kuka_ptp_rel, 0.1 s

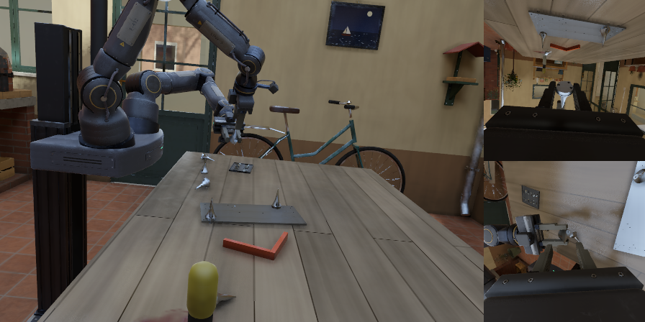R joints -30 34 -26 96 31 62 -23, 448 -35 270, -13 52 -84, 23 -81 -54, 44. L joints 52 67 58 120 5 9 -103, 438 11 200, 26 -91 -32, 96 27 -1, 32. Torso joints 550. Base. Camera 498 -1214 415, -2 97 -23, 99 4 9

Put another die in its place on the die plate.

R: PTP_REL {A1 0.31, A2 1.36, A3 0.78, A4 0.29, A5 0.86, A6 -1.26, A7 -0.57}
L: GRIP(22.3)
